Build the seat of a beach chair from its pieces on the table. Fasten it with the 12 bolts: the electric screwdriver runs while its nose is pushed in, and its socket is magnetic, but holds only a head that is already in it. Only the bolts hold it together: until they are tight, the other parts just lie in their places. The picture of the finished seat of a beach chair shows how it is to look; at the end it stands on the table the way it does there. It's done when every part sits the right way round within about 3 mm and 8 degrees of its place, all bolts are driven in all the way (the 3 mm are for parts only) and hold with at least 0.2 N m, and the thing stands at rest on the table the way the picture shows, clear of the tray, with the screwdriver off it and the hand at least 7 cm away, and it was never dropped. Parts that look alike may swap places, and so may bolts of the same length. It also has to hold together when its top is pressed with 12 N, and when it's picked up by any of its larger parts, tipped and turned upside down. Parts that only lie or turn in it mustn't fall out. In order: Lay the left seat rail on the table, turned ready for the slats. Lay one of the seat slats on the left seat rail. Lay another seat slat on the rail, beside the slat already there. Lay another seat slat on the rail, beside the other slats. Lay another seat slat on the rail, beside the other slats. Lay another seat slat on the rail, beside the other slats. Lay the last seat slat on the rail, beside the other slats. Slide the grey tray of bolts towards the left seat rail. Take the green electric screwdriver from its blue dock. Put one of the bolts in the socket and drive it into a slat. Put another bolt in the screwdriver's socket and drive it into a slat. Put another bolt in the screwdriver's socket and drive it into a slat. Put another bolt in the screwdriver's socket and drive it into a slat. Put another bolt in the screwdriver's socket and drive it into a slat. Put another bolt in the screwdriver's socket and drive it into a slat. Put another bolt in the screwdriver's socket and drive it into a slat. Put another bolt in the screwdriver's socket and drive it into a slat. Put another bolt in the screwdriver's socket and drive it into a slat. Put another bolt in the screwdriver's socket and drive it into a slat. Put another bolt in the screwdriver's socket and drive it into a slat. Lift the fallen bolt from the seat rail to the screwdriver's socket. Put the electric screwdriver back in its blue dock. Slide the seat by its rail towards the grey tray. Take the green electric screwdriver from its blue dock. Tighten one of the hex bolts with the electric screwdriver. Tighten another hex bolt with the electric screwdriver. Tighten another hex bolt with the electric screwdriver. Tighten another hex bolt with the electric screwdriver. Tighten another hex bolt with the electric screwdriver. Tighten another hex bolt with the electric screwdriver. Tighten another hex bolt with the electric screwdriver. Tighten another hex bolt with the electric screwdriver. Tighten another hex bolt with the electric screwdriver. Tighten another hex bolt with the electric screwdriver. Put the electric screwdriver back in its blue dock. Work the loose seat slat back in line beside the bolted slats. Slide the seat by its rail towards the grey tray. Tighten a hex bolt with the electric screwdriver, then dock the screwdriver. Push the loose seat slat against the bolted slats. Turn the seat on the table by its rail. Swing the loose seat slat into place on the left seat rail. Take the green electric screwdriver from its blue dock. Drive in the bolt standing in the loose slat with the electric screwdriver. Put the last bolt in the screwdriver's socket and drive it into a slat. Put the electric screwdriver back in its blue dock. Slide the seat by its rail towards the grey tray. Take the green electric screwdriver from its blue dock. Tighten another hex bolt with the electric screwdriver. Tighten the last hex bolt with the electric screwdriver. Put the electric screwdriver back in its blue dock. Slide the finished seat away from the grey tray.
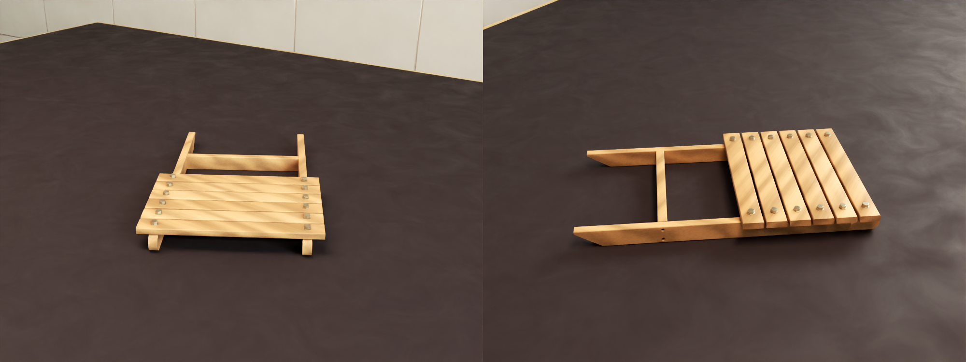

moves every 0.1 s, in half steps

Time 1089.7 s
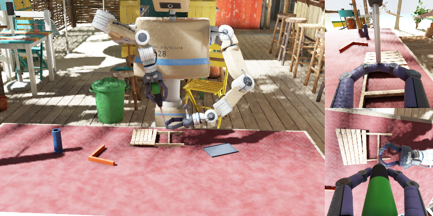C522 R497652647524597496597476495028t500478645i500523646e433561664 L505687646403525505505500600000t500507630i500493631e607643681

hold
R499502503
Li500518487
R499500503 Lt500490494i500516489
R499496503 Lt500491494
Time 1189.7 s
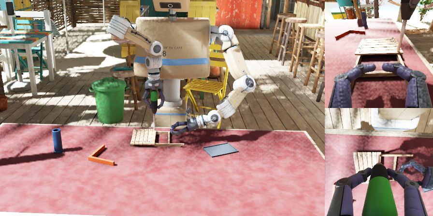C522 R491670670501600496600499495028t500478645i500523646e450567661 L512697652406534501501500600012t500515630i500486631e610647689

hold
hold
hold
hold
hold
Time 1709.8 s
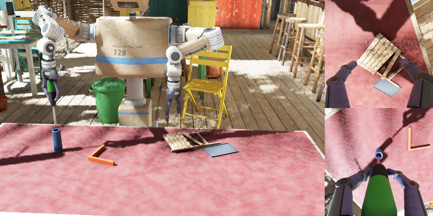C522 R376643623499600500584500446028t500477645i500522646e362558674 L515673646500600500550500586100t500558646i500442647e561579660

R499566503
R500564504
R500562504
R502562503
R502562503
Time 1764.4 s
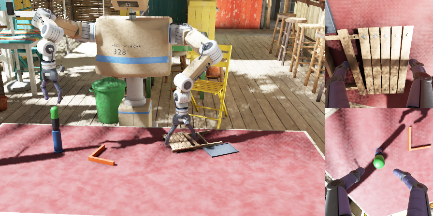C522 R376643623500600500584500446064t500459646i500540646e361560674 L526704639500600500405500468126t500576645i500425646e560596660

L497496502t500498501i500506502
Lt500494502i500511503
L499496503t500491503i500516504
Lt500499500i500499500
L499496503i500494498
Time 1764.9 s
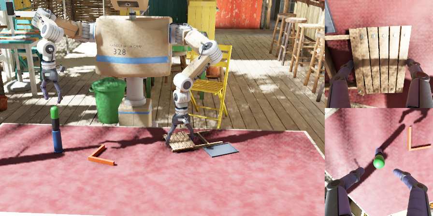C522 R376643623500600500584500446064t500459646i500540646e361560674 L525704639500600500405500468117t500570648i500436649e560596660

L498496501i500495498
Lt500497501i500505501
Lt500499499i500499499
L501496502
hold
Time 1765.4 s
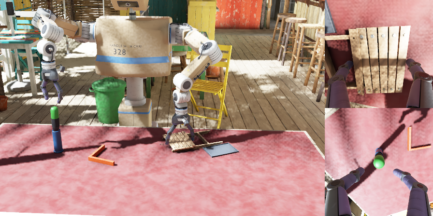C522 R376643623500600500584500446064t500459646i500540646e361560674 L525703639500600500405500468122t500570646i500432647e559596660

Lt500501500
L499496503
hold
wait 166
L500486500
L499466498
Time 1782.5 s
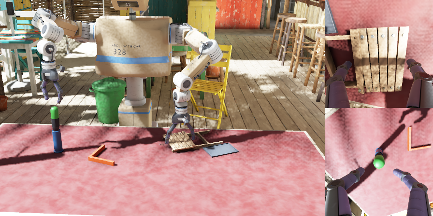C522 R376643623500600500584500446064t500459646i500540646e361560674 L525701639500600500405500468125t500571646i500430647e560595660

L490464490
L477476476
L469488467
L464496465
L472508475
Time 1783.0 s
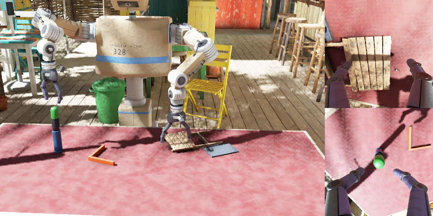C522 R376643623500600500584500446064t500459646i500540646e361560674 L518698631500600500405500468125t500571646i500430647e554593657

L482520485
L496520493
L502510499
L504500502
L505496504
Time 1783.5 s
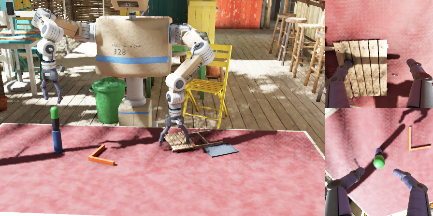C522 R376643623500600500584500446064t500459646i500540646e361560674 L517701630500600500405500468125t500571646i500430647e550596656

L506496503
hold
L505498504
hold
L505498504
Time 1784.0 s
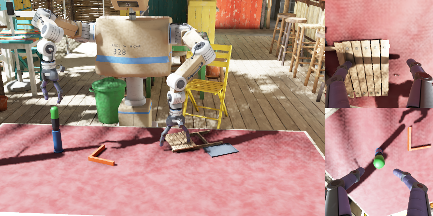C522 R376643623500600500584500446064t500459646i500540646e361560674 L518701630500600500405500468125t500571646i500430647e551596657

hold
L505496504
hold
L504496502
L504498502
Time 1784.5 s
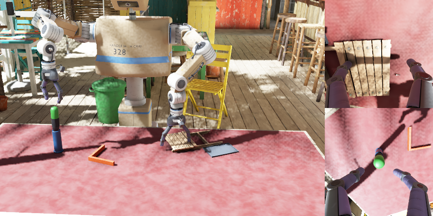C522 R376643623500600500584500446064t500459646i500540646e361560674 L519701630500600500405500468125t500571646i500430647e552595657

hold
hold
hold
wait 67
L500488512
L499476526
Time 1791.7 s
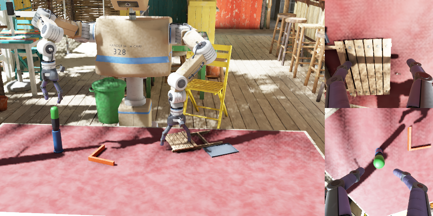C522 R376643623500600500584500446064t500459646i500540646e361560674 L519700632500600500405500468125t500571646i500430647e552595657

L498474540501500497500
L500484551
L502492559502498496500
L501496562502500496500
L500498560502500496500
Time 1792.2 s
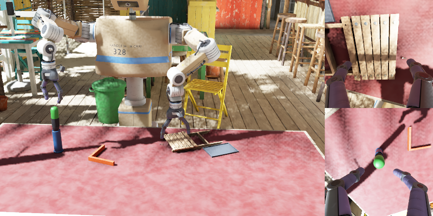C522 R376643623500600500584500446064t500459646i500540646e361560674 L519697644503600500405503468125t500571646i500430647e557593658

L497498559502500496500
L496504558502500496500
L497510555502500496500
L499518542
L500524523501500497500
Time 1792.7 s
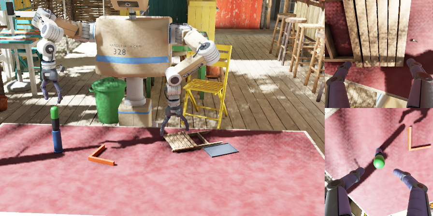C522 R376643623500600500584500446064t500459646i500540646e361560674 L519700658506600502406506468125t500571646i500430647e557596659

L501520509
hold
hold
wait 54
L498498501
L497498499
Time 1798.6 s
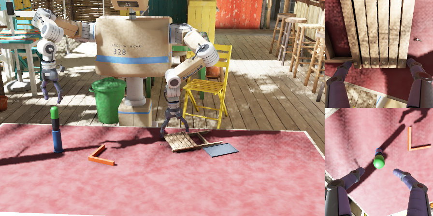C522 R376643623500600500584500446064t500459646i500540646e361560674 L518702658506600502406507468125t500571646i500430647e556598659

hold
L498498501
L498498501
L498498501
L498498501
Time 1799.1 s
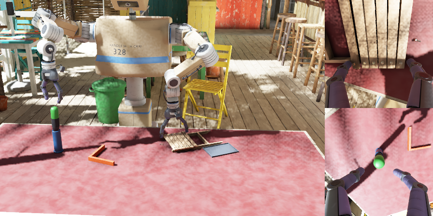C522 R376643623500600500584500446064t500459646i500540646e361560674 L518703658506600502406507468125t500571646i500430647e555598658

hold
L497496502
hold
hold
L498498501
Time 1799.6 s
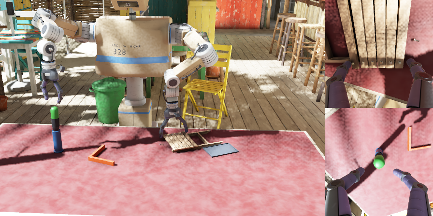C522 R376643623500600500584500446064t500459646i500540646e361560674 L517702658506600502406507468126t500571646i500429646e554598658

hold
hold
hold
Li500502501
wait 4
Li500503501
hold
hold
hold
Li500503501
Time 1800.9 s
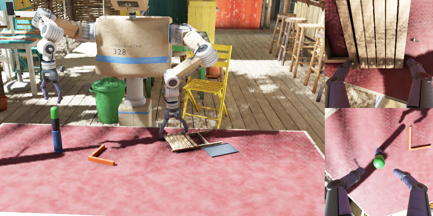C522 R376643623500600500584500446064t500459646i500540646e361560674 L517702657506600502406507468126t500571646i500428646e554598658

hold
Li500504501
hold
hold
Li500503501
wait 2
Li500502501
hold
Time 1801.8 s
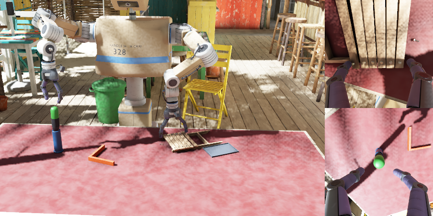C522 R376643623500600500584500446064t500459646i500540646e361560674 L517702657506600502406507468125t500571646i500429647e554598658

hold
hold
hold
hold
hold
Li500502501
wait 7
Li500502500
hold
hold
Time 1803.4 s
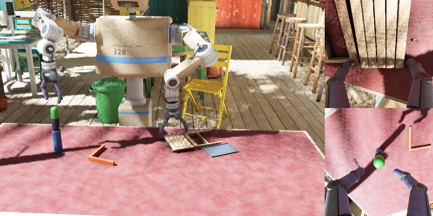C522 R376643623500600500584500446064t500459646i500540646e361560674 L517702657506600502406507468126t500571646i500429647e554598658

hold
hold
Li500501501
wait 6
Li500502500
hold
hold
hold
hold
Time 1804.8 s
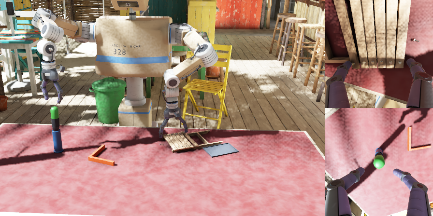C522 R376643623500600500584500446064t500459646i500540646e361560674 L517702657506600502406507468125t500571646i500430646e554598658

hold
hold
hold
Li500501501
hold
hold
hold
hold
Li500501500
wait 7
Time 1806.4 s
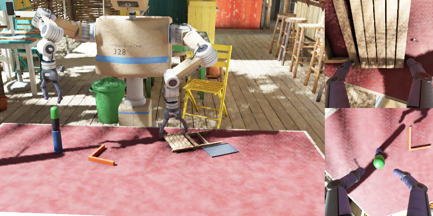C522 R376643623500600500584500446064t500459646i500540646e361560674 L517702657506600502406507468126t500571646i500429647e554598658

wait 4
Li500502500
hold
hold
hold
Li500501501
hold
hold
hold
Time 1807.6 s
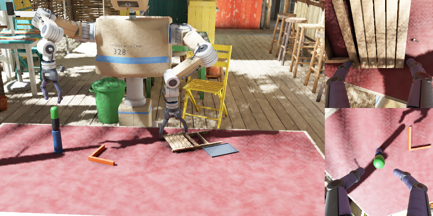C522 R376643623500600500584500446064t500459646i500540646e361560674 L517702657506600502406507468125t500571646i500429647e554598658

hold
hold
Li500501500
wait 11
Li500500501
hold
hold
Lt500499500i500501500
L502498503t500495501i500507502
